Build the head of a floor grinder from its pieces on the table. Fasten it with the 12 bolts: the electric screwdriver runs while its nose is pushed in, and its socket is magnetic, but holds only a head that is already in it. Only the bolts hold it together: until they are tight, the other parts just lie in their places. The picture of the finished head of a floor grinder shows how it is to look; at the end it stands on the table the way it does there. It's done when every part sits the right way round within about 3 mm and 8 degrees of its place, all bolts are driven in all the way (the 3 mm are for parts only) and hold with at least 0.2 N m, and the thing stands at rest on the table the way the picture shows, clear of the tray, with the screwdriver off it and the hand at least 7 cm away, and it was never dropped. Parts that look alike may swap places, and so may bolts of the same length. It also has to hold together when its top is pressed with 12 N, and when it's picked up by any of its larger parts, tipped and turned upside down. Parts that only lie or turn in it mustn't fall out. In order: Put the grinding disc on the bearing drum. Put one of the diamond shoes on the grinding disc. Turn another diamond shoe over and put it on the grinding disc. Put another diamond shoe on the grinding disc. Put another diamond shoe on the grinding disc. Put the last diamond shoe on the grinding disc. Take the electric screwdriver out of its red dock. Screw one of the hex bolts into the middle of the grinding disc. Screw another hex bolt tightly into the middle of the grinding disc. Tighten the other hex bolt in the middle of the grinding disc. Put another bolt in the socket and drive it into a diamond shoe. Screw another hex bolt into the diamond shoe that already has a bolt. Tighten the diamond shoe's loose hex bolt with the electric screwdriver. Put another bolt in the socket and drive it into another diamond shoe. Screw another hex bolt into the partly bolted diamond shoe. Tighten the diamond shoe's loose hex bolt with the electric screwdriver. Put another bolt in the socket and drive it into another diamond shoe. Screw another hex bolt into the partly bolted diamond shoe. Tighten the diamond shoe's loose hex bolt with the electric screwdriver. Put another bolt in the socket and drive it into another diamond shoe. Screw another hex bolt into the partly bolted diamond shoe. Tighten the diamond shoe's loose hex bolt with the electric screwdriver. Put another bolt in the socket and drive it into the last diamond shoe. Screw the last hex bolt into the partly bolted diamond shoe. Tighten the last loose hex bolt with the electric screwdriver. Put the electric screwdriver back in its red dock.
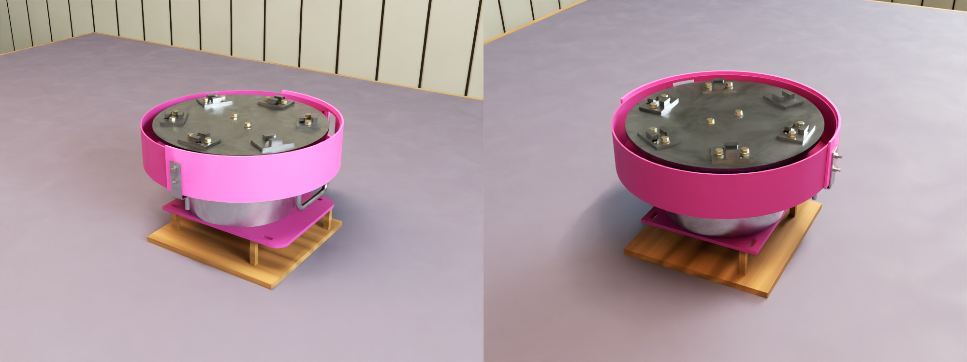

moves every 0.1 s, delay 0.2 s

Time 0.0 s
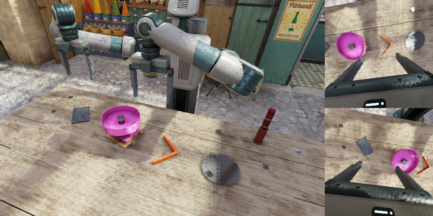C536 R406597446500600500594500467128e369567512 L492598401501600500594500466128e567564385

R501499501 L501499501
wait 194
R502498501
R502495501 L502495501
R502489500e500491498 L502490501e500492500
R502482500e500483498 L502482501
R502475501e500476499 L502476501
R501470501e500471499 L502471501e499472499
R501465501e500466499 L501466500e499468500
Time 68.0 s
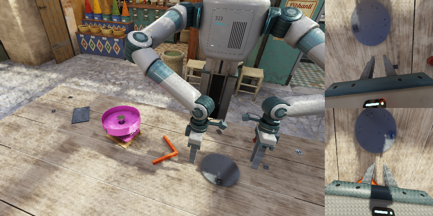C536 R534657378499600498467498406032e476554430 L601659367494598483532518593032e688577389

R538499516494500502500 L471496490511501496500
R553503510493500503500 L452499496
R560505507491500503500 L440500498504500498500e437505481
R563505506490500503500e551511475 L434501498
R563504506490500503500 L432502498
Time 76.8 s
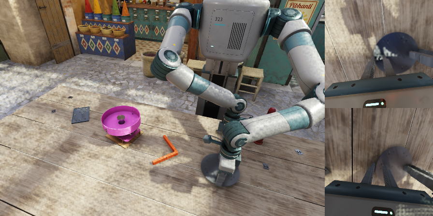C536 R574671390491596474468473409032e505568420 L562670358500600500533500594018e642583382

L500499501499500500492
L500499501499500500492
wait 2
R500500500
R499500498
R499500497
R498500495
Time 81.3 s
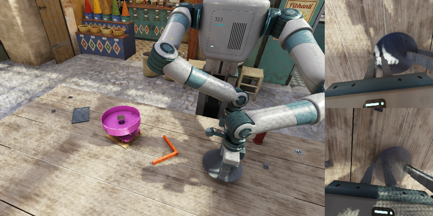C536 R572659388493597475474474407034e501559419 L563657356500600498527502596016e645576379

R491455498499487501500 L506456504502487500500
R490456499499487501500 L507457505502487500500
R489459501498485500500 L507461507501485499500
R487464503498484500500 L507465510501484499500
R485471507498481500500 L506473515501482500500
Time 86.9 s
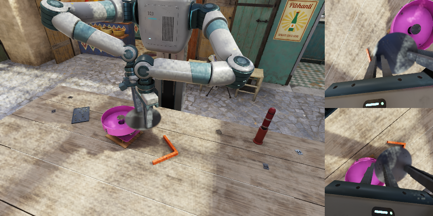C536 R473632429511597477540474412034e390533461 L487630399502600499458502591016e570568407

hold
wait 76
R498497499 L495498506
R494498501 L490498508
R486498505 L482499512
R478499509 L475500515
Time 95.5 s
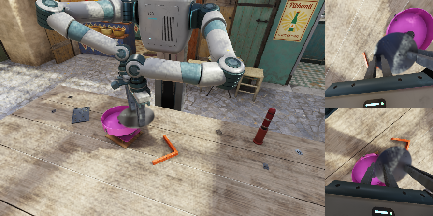C536 R464633433511597476540474412033e381533467 L478631404502600499458502591016e561570407

R463501515e468499532 L460502522
R469504514 L466504520
R476506511 L472507517
R485507506 L481508512
R493509502 L489509509501501501500
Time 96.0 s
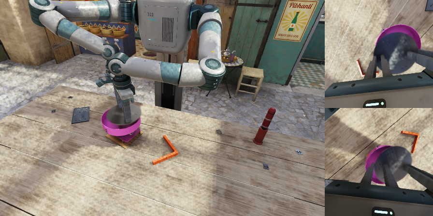C536 R447635441511597477540474412033e367533482 L461634412502600499458502591016e543573409

R498508500 L495508507
R501505498 L498506505
hold
R502499497
hold
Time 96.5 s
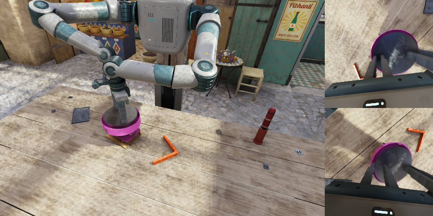C536 R444639443511597477540475412034e365536483 L457637413502600499458502591016e541574410

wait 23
L499498505
R502497498499500500500 L499499505502501502500
R502497498501500500500 L499501505503501503500
R502498497502500501500 L499503504505501503500
R502498497502500502500 L499503504505501503500
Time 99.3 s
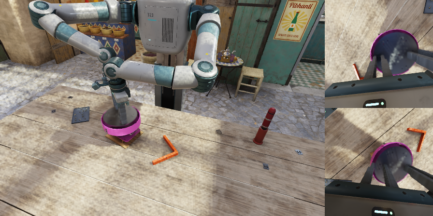C536 R444640443510597477540475412034e365536483 L457638413502600499459501591016e541575411

R503498497502500502500 L499504504505501503500
R502498498502500502500 L499503505505501503500
hold
hold
R502497497500500500500 L499498504
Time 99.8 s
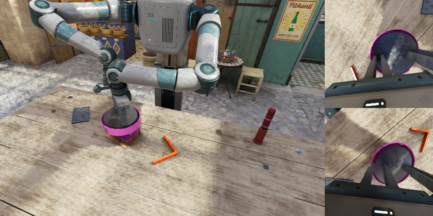C536 R444640443508598482540481410034e367535481 L457641413499600505459495591016e543577411

hold
hold
hold
hold
hold
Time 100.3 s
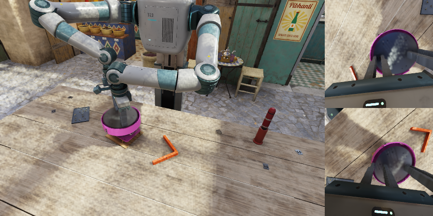C536 R444640443507598484540482410034e368534480 L457641413498600506459494591016e544577411

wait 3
R502498498 L499498504
R503499498 L499499504
hold
R503500497 L499499505
L498499505
R501499501500500500500 L501497501500500500500
hold
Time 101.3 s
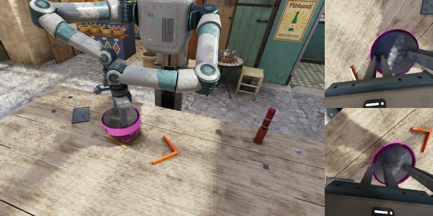C536 R444640443507598484540482410034e368535480 L457642413498600506459494591016e544578411

hold
hold
hold
hold
hold
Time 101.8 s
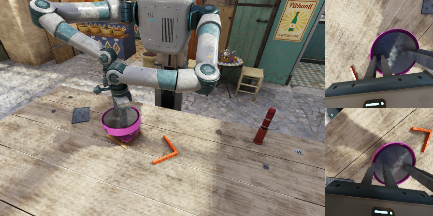C536 R444640443507598484540483410032e368535480 L458641413499600505459495591016e543577411

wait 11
R500499502
R500496503
R499493505
R498487506
R496481508
R490477510
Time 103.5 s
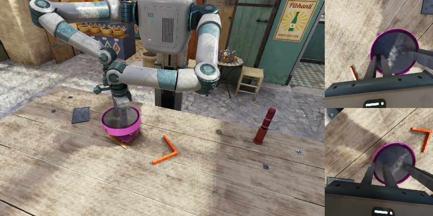C536 R444640443507598484540482410032e368534480 L458641413499600505459495591016e543577411

R482475512
R474475515e479480531
R466476515 L500498501499500500500
R464478515500501500504
R464482514501504500500 L500498501498500500500
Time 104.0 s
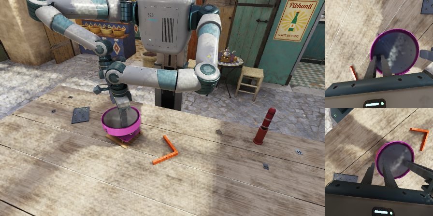C536 R438631447507598484540482410032e363528488 L458641413499600505459495591016e543577411

R463489514502508500500e479494539 L500499501497500500500
R459499516503513499500 L500499501497500500500
R454509517503518498500
R448516521504521498500e474526553 L500500501498500499500
R444521523504523498500
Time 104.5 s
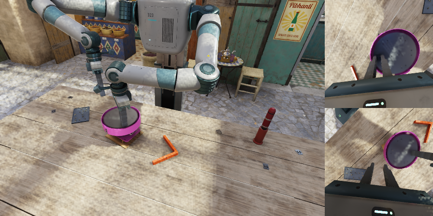C536 R423625453507599484533483407036e353524506 L457641413499600502459498591016e543577411

R442523524505524499500
R441523523504524499500
R442523522504524499500e488525552
R441522522504524499500
R441523523504524499500
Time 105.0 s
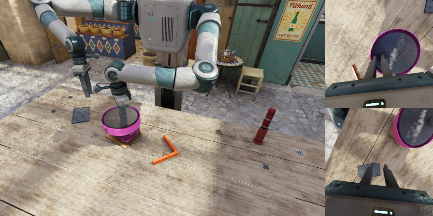C536 R400633462506599488502488401036e344534529 L457641413501600501459500591016e542576411

R440522522504524500500
R442522522504524500500
R442522522504524500500
R442522523503524501500
R442522523503524501500e500505522
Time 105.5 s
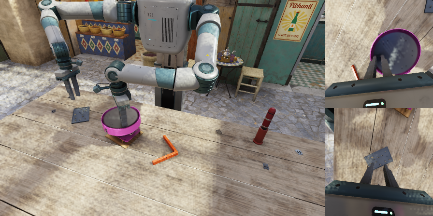C536 R373644473505600493465495407036e341542551 L457641413501600501459500591016e542577411

R443522523503524501500
R442522523503524501500
R442523522503524501500
R442522522503524501500
R443521522503524501500
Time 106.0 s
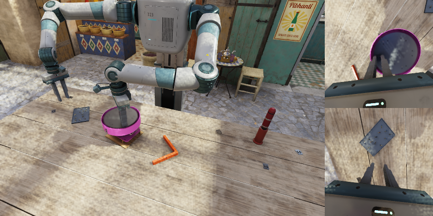C536 R352653481503600496438498422036e341544558 L457641413501600501459500591016e542577411

R446521521503523502500
R452520518502520502500
R462518514501515502500
R475513509501510501500
R486509506501506501500
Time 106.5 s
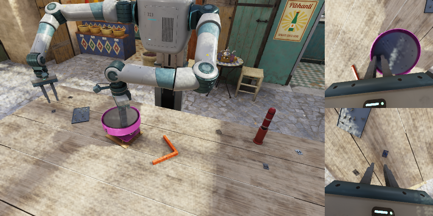C536 R329662490502600499416501446036e342547560 L457641413501600501459500591016e542577411

hold
R498501502500501501500
hold
hold
hold
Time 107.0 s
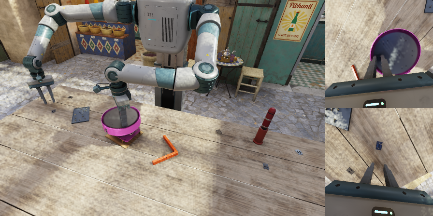C536 R322667492501600500411501455036e342548558 L457641413501600501459500591016e542577411

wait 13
L500501501500500501515
hold
L500501501500500501507
hold
L502499501
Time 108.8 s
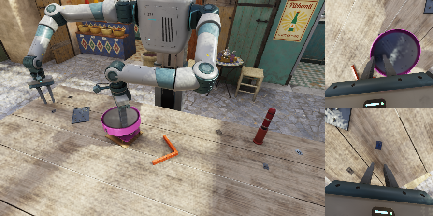C536 R322667492501600500411501455036e342548558 L457642413500600501459499591031e542577411

hold
L502497501
L501494501
L501491500500500500504
L501487500
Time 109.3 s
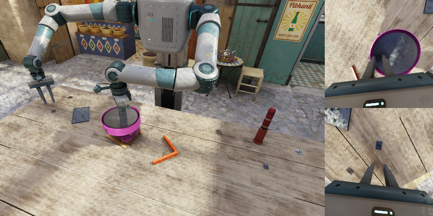C536 R322667492501600500411501455036e342548558 L457641413500600501459499591024e543577411

L501487501500500500505
L501488501
L501491501
hold
hold
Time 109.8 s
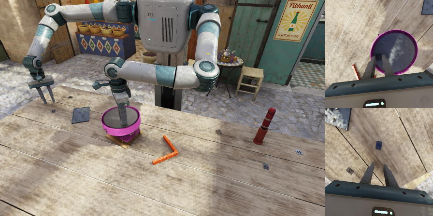C536 R322667492501600500411501455036e342548558 L457637413500600501459499591026e542575410

hold
hold
hold
hold
hold
hold
hold
hold
hold
hold
L502499501
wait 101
R502499500
R504499497 L501495501
R508499492 L502491501
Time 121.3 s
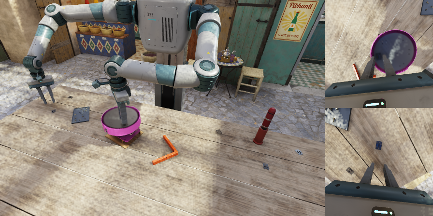C536 R322667492501600500411501455036e342548558 L457636413500600501459499591029e542574410

R514500483500501500500 L509487503500498500500
R520501476 L518486506500495500505
R525503470 L533491511500491500500
R526504469500501500500 L546497515500487500504
R522506474 L557504519500484500500
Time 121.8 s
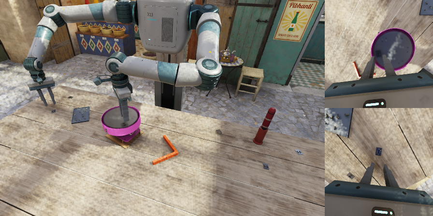C536 R327668485501600500410501455036e341549552 L462632415500600501454499589034e547573409

R517507480 L562508520500482500500
R510508489 L564511522500482500500
R505508495 L564513522501482500500
R502507499 L564516522501482499505
R501505500 L564518521501482499500
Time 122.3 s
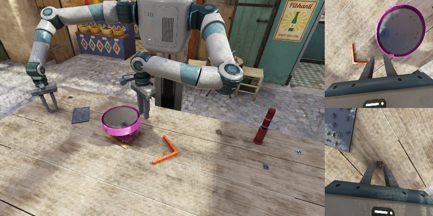C536 R333671477501600501410501456036e342551545 L483635421499600500437500577033e565577409

R501503500 L564518522501482499497
R501502500 L564518522500482500500
L563518522500482500500
L563518521500482500500
L562518521501482499500
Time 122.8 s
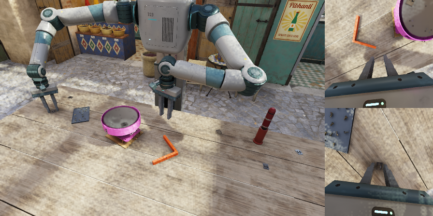C536 R333673477501600500410501456035e342552543 L509642429499600500419500558036e591582416

R501502501500500500500 L562518521501482499500
L562518520501482499500
L561518519500482500500
L560518515500482500500
L559517511500482500500
